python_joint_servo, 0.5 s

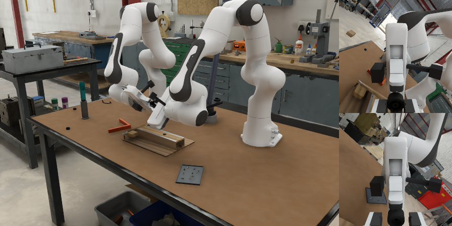R joints 7 19 20 134 111 73 -201, 479 39 231, 0 100 0, 71 0 71, 34. L joints 23 14 -10 141 103 86 70, 481 63 231, 0 -100 0, -71 0 71, 21. Camera 1456 1135 686, -67 -67 -33, -70 71 -1
right.servo_j([0.124, 0.323, 0.352, 2.339, 1.935, 1.266, -3.508])
right.gripper.move(0.034)
left.servo_j([0.406, 0.240, -0.177, 2.463, 1.802, 1.509, 1.226])
left.gripper.move(0.021)

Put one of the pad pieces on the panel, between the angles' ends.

right.servo_j([0.122, 0.320, 0.351, 2.341, 1.934, 1.267, -3.506])
right.gripper.move(0.015)
left.gripper.move(0.014)
